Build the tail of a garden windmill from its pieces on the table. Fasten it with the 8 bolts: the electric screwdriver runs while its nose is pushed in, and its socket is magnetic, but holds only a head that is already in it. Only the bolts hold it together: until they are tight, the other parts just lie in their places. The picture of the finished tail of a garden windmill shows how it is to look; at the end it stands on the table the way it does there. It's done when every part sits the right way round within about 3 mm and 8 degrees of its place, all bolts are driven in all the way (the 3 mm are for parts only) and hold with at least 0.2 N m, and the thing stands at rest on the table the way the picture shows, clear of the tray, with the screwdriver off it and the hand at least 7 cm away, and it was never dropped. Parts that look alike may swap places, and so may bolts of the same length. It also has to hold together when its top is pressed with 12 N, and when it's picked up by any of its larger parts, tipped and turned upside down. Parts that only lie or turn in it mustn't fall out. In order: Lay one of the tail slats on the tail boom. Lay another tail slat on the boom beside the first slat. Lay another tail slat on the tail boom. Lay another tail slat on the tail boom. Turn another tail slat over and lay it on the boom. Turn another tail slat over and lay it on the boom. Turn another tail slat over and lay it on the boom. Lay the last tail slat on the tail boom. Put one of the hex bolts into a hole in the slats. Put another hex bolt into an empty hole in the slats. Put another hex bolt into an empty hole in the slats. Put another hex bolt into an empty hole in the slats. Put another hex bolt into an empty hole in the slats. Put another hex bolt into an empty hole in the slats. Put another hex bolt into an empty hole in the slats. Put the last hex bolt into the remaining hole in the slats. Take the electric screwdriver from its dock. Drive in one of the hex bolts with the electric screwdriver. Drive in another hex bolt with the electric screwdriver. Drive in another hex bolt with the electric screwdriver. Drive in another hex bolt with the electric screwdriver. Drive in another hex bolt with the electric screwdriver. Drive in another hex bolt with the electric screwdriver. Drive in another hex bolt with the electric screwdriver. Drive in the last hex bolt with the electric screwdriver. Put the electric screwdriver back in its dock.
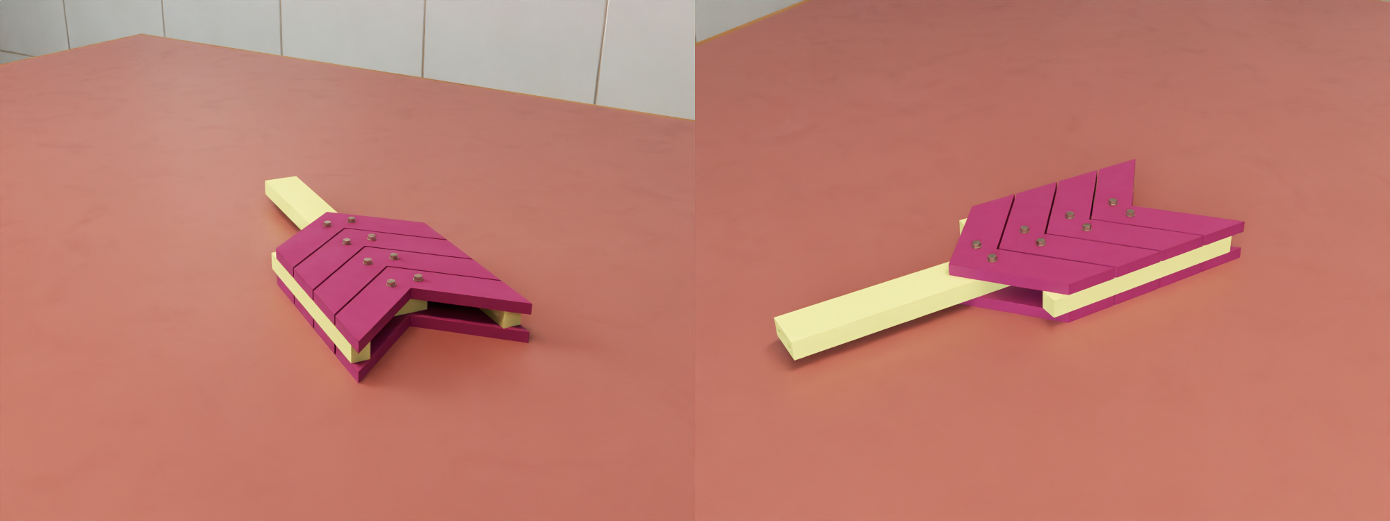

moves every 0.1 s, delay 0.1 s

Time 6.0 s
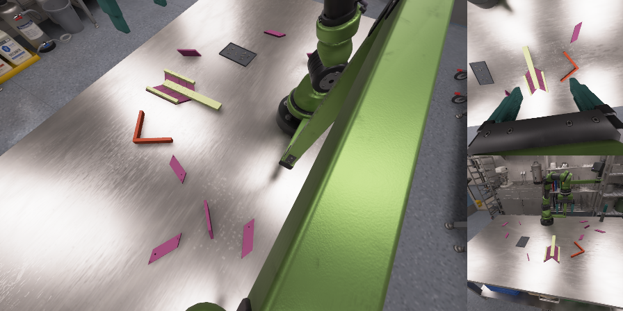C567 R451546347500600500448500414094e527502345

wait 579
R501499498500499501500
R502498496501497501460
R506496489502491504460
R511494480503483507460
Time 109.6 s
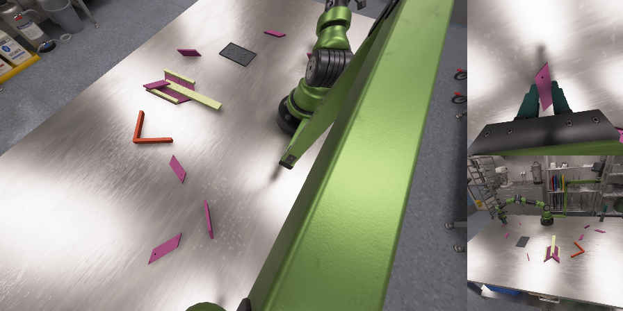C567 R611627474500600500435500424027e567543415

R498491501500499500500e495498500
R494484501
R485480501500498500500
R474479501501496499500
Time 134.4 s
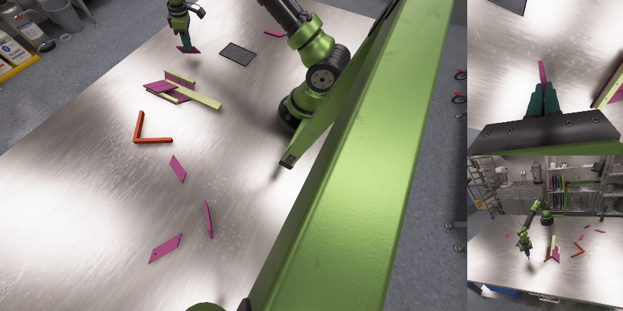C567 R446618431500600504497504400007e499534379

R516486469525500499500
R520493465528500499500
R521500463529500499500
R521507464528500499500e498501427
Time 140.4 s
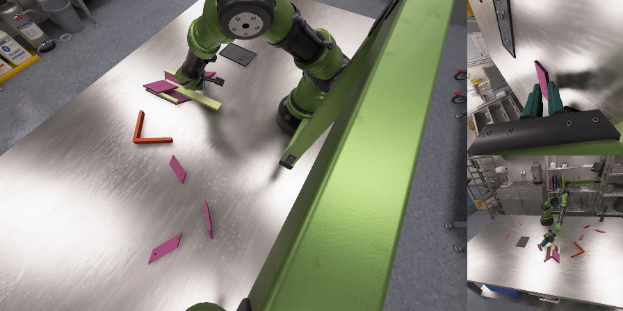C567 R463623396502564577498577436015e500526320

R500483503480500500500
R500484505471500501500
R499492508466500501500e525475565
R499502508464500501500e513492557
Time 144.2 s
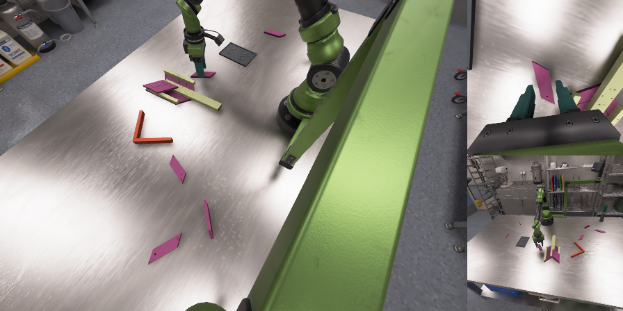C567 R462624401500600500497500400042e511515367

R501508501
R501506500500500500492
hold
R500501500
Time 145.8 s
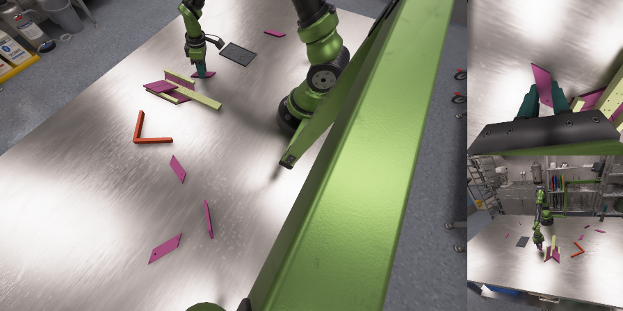C567 R463627401500600500497500400027e509517368

hold
hold
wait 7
R500498500
R500495500
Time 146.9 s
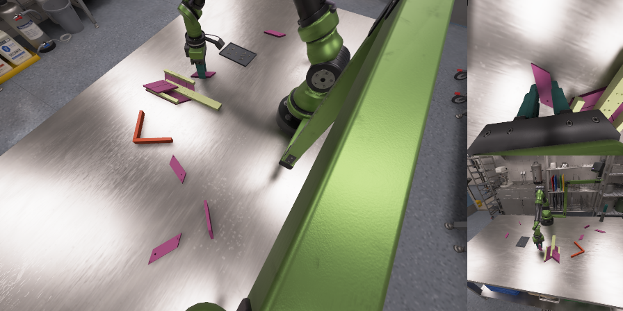C567 R463627401500600500497500400027e510517370

R498487499500497500500
R496478499500493500500
R491469497500483500500
R485464495500472500500
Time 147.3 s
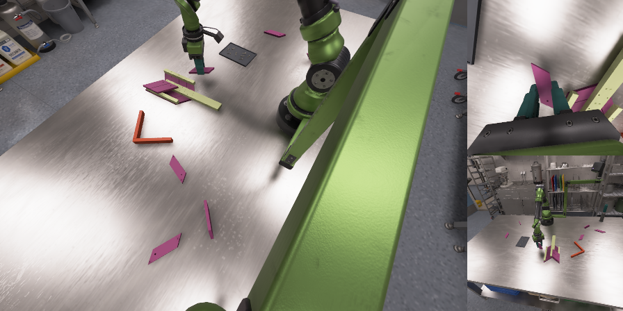C567 R462620401500600500505500400027e512514368

R481467493500464500500
R478474492500460500500
R477482491500457500500
R476489491500456500500
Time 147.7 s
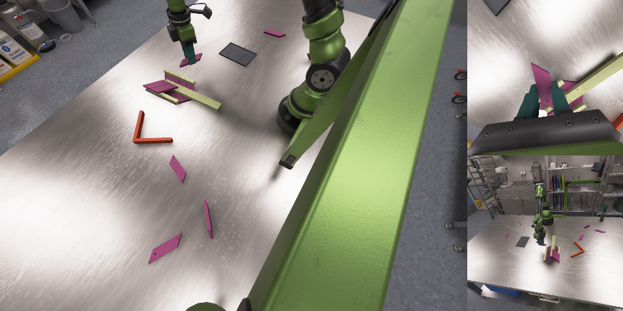C567 R453607398500600501556500417027e515512368

R477496491500457500500
R477501491500457500500
R477507490500457500500
R478514490500459501500
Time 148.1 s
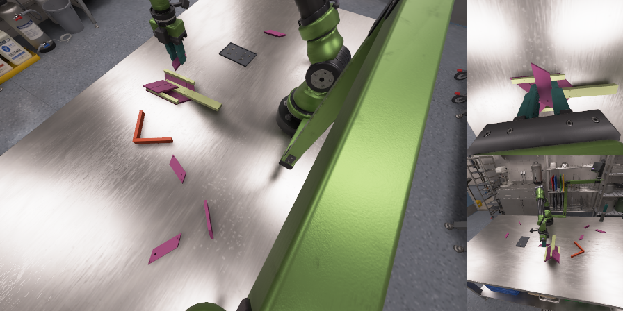C567 R443606394500600500594500467027e511516371

R481521491500464501500
R485526493500471501500
R490524495500482500500
R495519497500491500500
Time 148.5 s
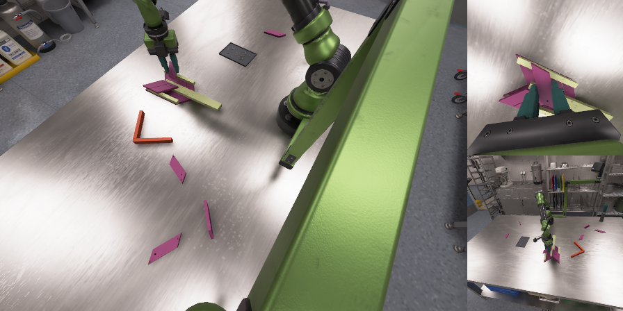C567 R436615390500600500599500515027e505524374

R499512499
R500506500
R500503500
R500501500
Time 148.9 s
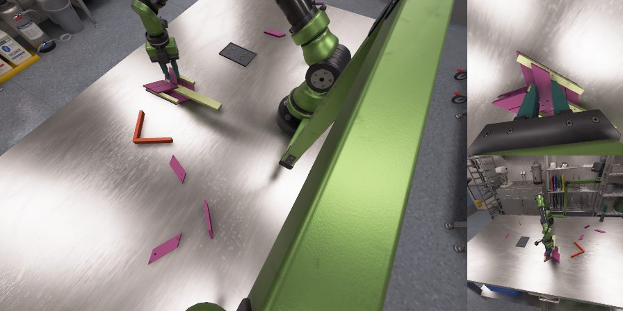C567 R435620390500600500598500520027e503527375

hold
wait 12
R500501500
R501503500
R501505500
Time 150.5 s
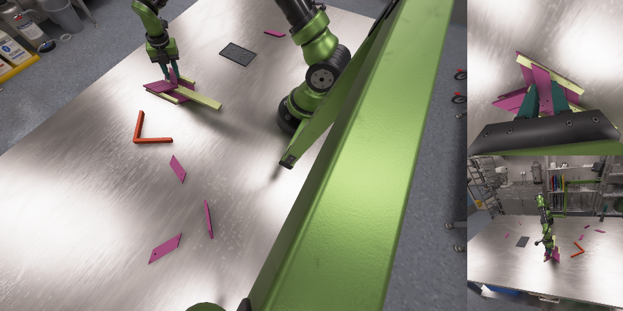C567 R435620390500600500598500519027e503527375

R501505500
R500504500
hold
R500501500501500500514
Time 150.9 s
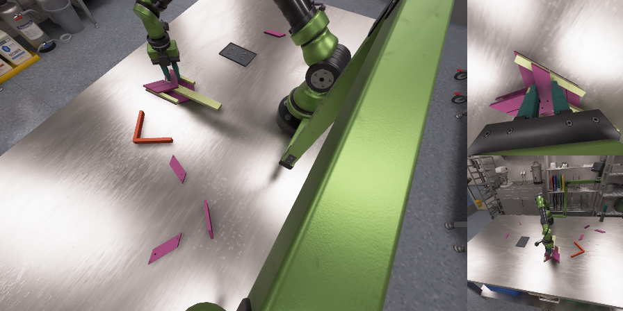C567 R435622389500600500598500519027e502527375

R500501500501500500504
hold
hold
hold
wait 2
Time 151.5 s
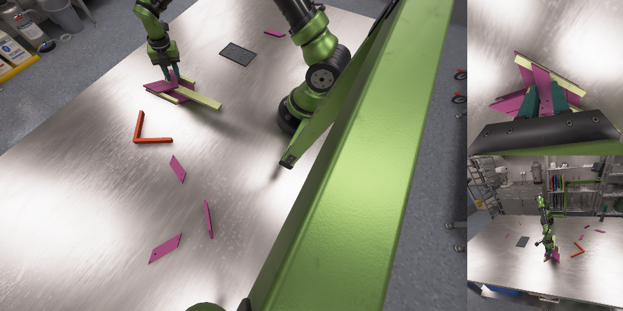C567 R435622389500600501598500519027e502527375

hold
hold
hold
R500499500
hold
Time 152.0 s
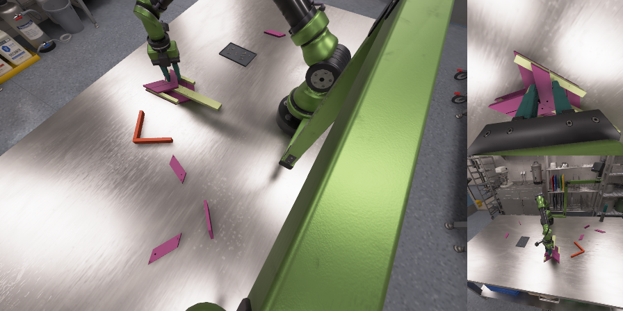C567 R435622389500600501598500519031e502527375

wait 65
R500499500
R500497500
R500492499
R500486496
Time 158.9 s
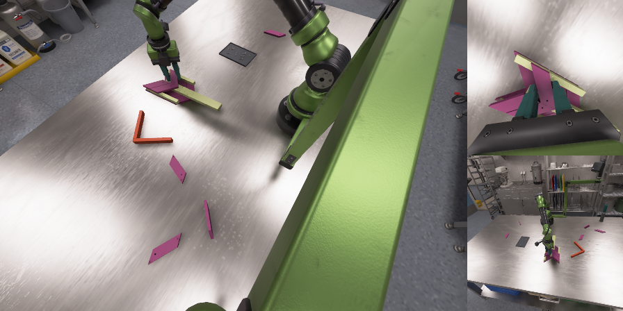C567 R435621389500600501598500519031e502527375

R499482488500500500497
R499480476500500500507
R500482464
R500485454
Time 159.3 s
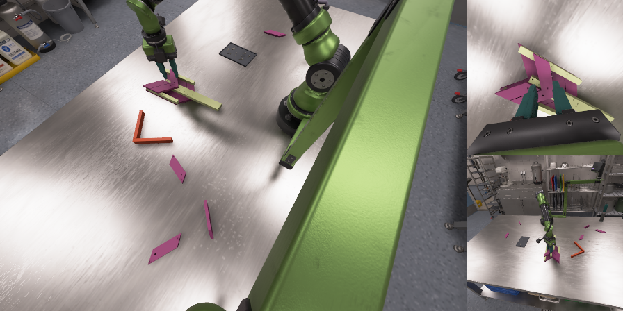C567 R435615384500600501598500519031e504523372

R501488449
R503490447499499500500
R505492446
R506494446
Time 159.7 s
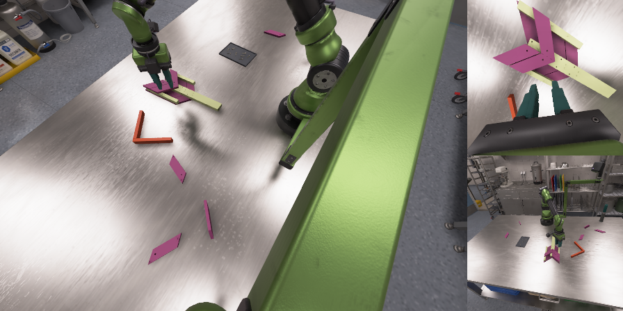C567 R435609363499600501598501520028e506518363

R507495446
R509495447
R511495447
R513497447
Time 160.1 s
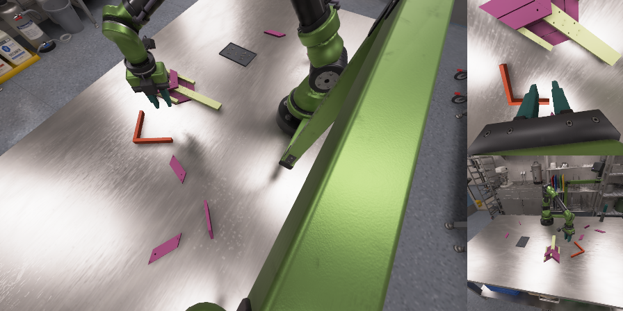C567 R439606340499600501598501520028e507514354

R514499448500499499500
R514500451
R515500453
R517500452
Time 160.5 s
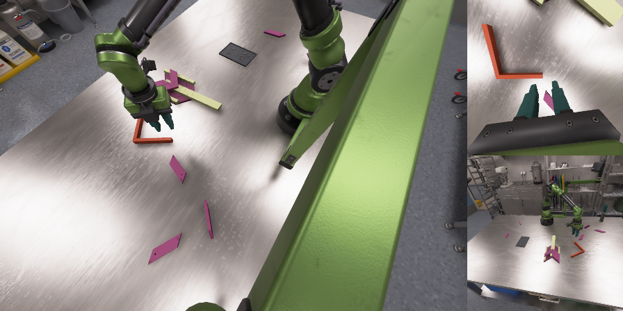C567 R444606318500600501598500521028e508513345

R519501451
R521502451
R523503452
R524503452
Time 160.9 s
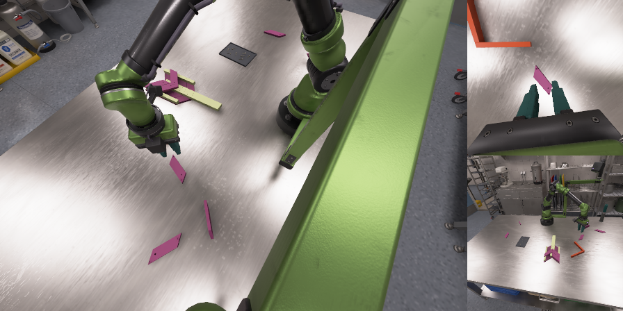C567 R452606298500600501598500521028e509513337

R524504453500499500500
R525505454
R527506456
R528507457
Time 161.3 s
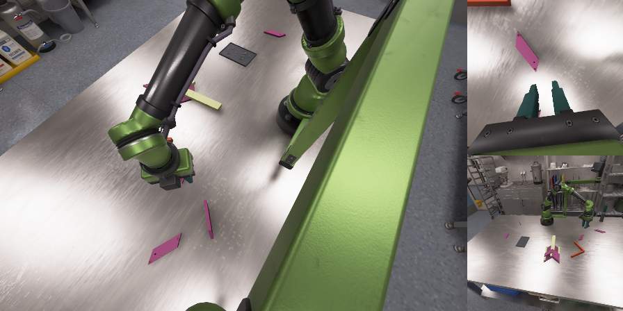C567 R463608277500600501598500522028e510514327

R526510460e495510484
R524512465499499500500e489513490
R519515474e488514493
R512516484
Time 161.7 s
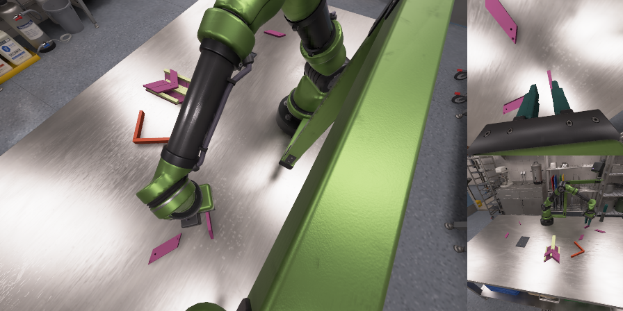C567 R474612260500600501597500522028e508518320

R506514492
R503509497
R501505499
hold
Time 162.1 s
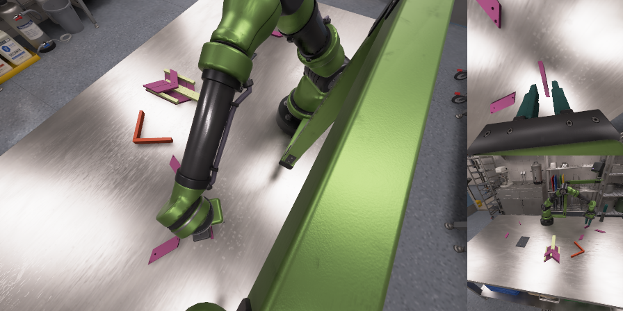C567 R478618256500600500597500523028e506521317

hold
hold
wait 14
R500502500
R500504500
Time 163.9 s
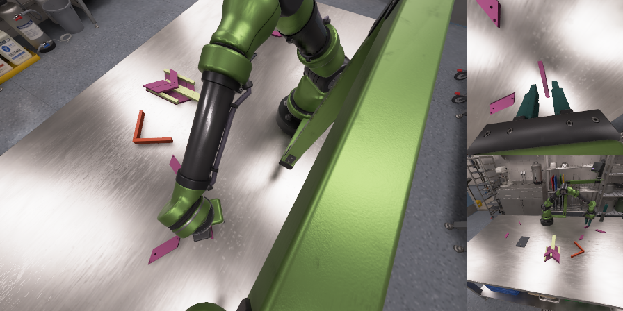C567 R478618256500600500597500523028e506522317

R500508500
R500510500
R500510500
R499507501500500500492
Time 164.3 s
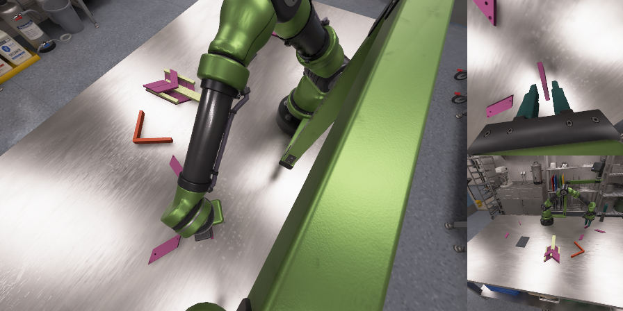C567 R478621256500600500597500523028e505523316

R499504501
hold
hold
R500500500500500500492
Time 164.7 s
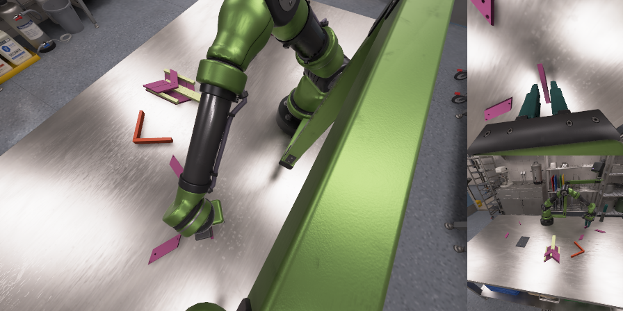C567 R478623256500600500597500523020e504524316

R500500500500500500492
R500500499500500500494
R500500499500500500495
R500500500500500500497
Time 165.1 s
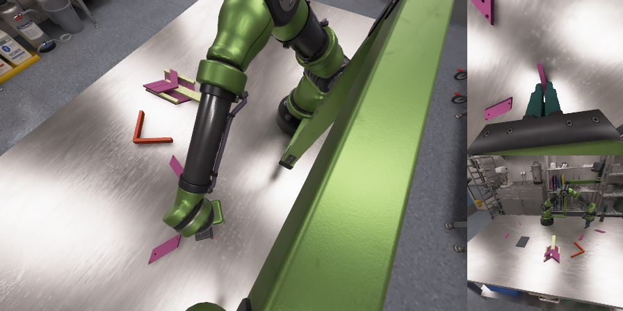C567 R478623256500600500597500523008e504524316

hold
R500500500500500500497
R500500500
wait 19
R500498500
R500496501
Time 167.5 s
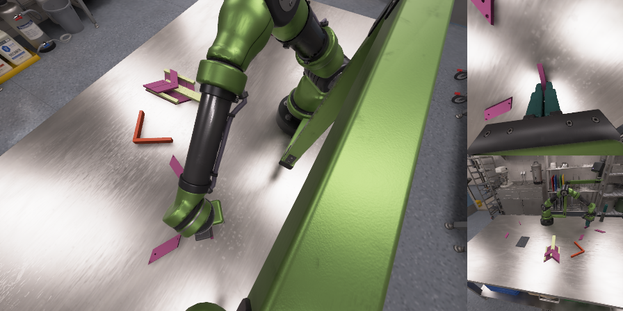C567 R478623256500600500597500523007e504524316

R500490503500500499500e498498507
R500483506501498496500
R499479514503495491500
R498479524504493485500
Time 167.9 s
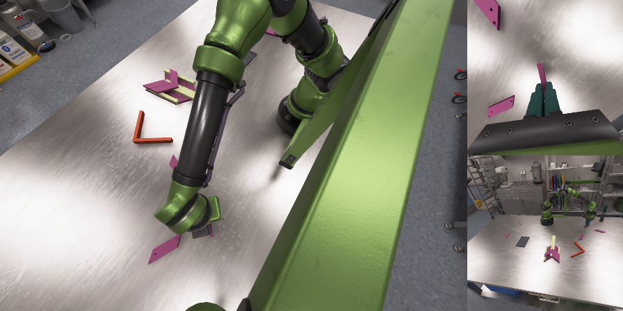C567 R478618258504600501597496525007e504523319

R497485537507490479500
R497491546510486473500
R498499550511485471500
R498505550512486472500
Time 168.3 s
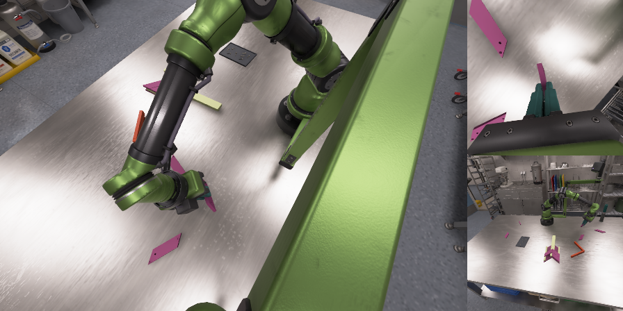C567 R476612274534593516585462537007e499526324

R499513548513486475500
R499518543513487478500
R500520533510490483500
R500519521507494489500
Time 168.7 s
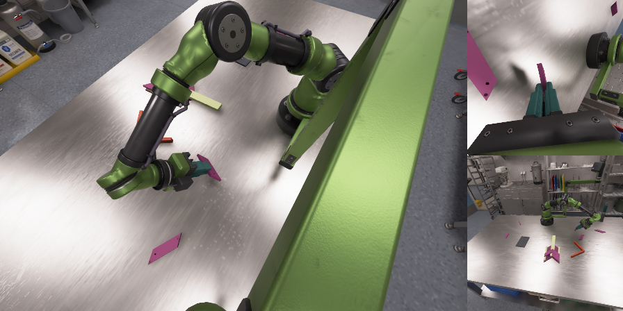C567 R476618293558571539558430541007e491539321

R500516511504496495500
R500512505
R500507501
R500504500500500500508
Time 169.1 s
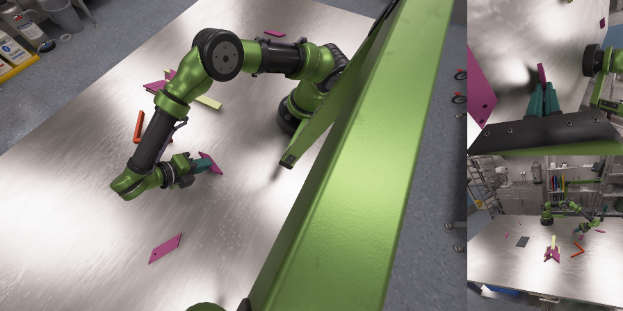C567 R476624298561565545551424540007e488547319

hold
hold
hold
hold
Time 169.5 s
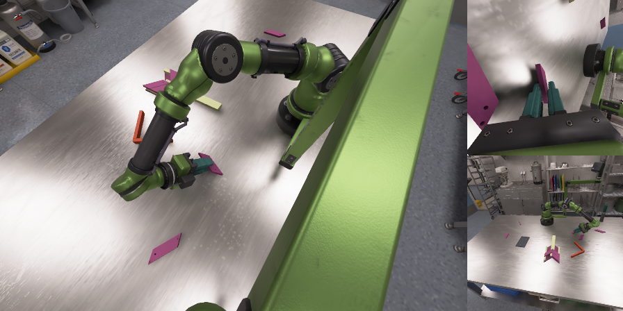C567 R476624298561565545551424540015e488547319

R499500499
R498500499
R496500498
R495500496
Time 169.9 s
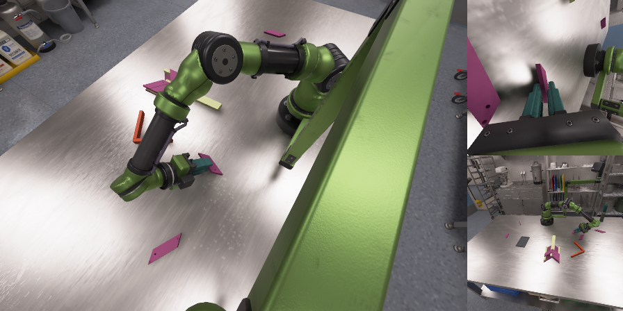C567 R475624297561565545551424540015e488548319

R495500495
R495500495
R495500497
R496500498
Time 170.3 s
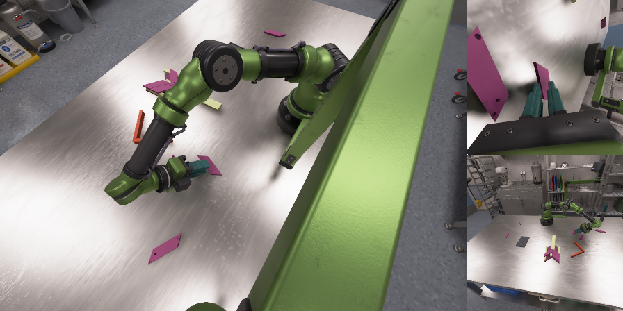C567 R473624295561565545551424540015e488550316

hold
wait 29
R500499499
R499497499500500500527
R499494500498500504500
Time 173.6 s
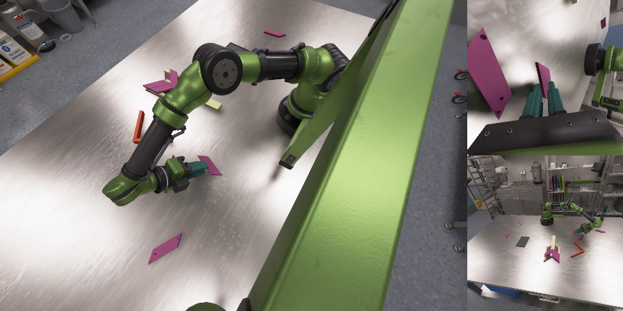C567 R472624295561565545551424540015e488551316

R500493501494500508500
R502495502489500515500e504463534
R504498503484501522500
R506500503481501527500
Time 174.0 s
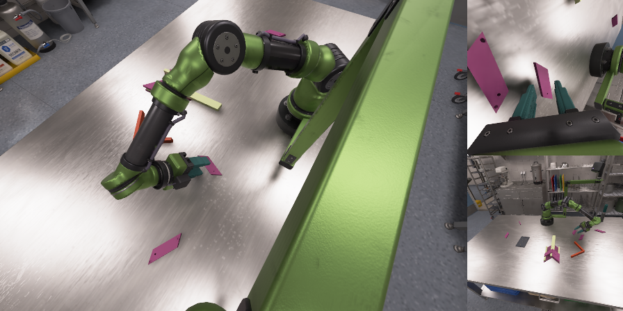C567 R472622295553575539559434546043e489542323

R506502502480501529500
R505502502480501527500
R504502502483500524500
R504502502487500518500
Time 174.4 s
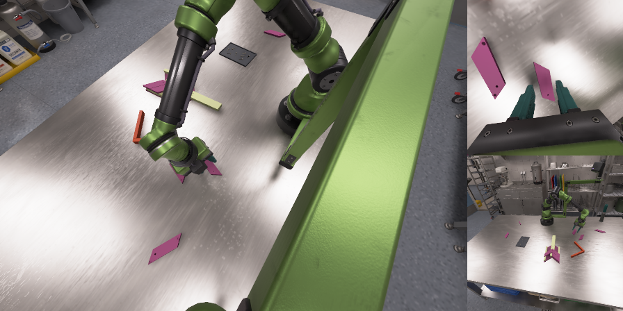C567 R475622297518597514578478559042e500521341

R503502500492500510500
R501501500496500504500
hold
hold
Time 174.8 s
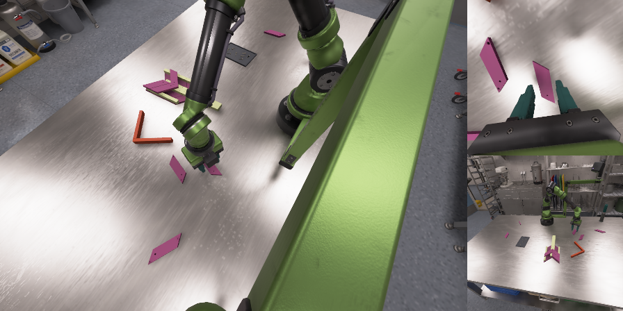C567 R476623297500600500580500560042e507514346

hold
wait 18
R500501500
R500503500
R500505500
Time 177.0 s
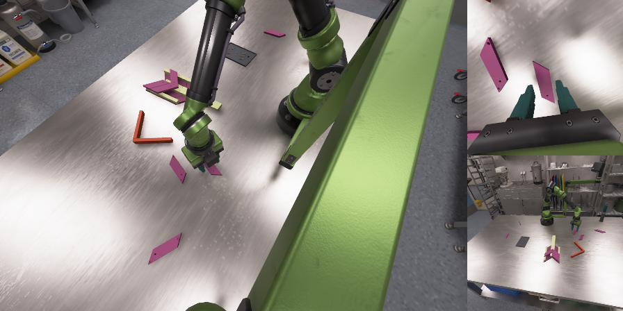C567 R476623297500600500580500560042e507514347

R500508500
R500509500
R500507500
R500504500500500501492
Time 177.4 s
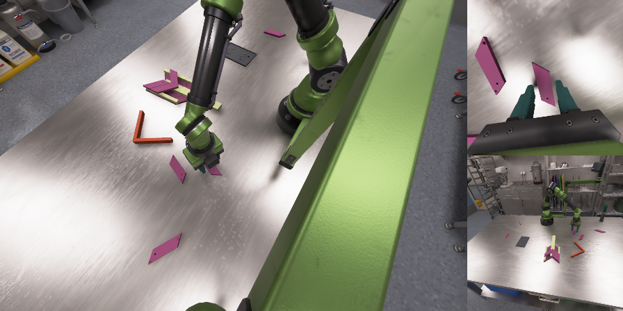C567 R476626297500600500580500560042e505515346

hold
R500500500500500500500
hold
R500500500500500500492
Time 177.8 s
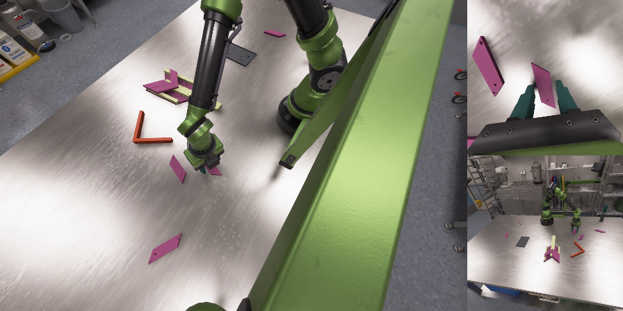C567 R476627297499600500580500560039e505516345

R500500500500500500492
R500500500500500500492
R500500500500500500492
hold
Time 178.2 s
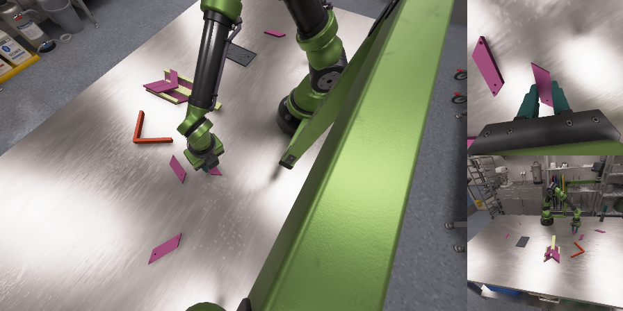C567 R476627297500600500580500560027e505516345

R500500500500500500492
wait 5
Re504497494
hold
hold
hold
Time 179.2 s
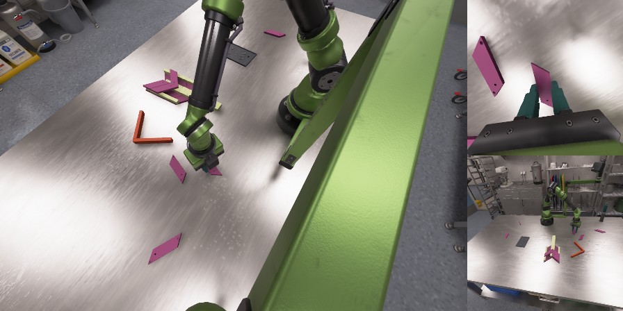C567 R476627297499600500580500560027e506515344

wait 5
R500499500
R500496500
R499490502
R496483505500501500500
R490478513499503501500
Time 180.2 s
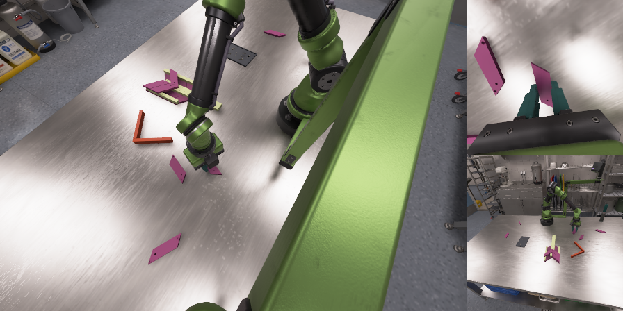C567 R476625297500600500580500560027e507514345

R484476523499504502500
R479478532499505502500
R476481539498506502500
R475485544498507503500
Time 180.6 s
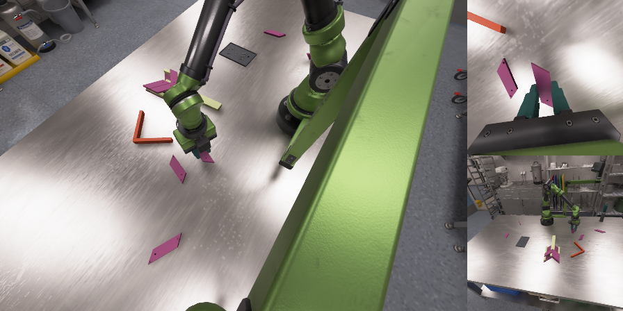C567 R470615306497600499583503556027e513509351

R475488546499508503500
R476490548499508503500
R477492550499507503500
R479495550499507504500
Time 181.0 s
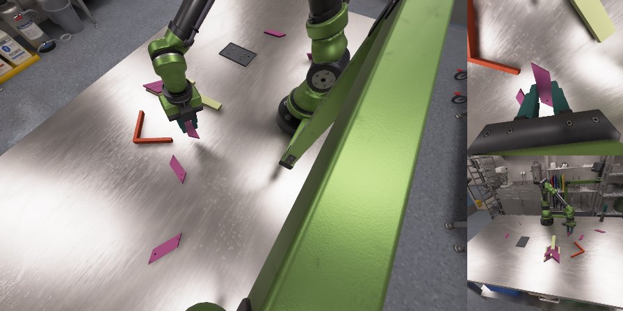C567 R459610326493600497588508546027e518508359

R481497548499507503500
R483499549499507503500
R485500551499507503500
R486501553499507504500
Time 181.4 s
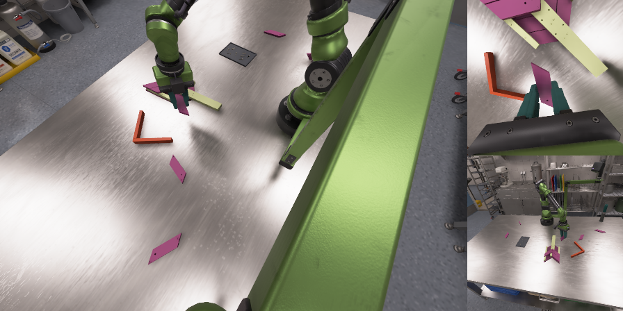C567 R451608347488599496592512537027e520509367

R488503553500507504500
R490505552500507503500
R492508550499507503500
R494511543499506503500
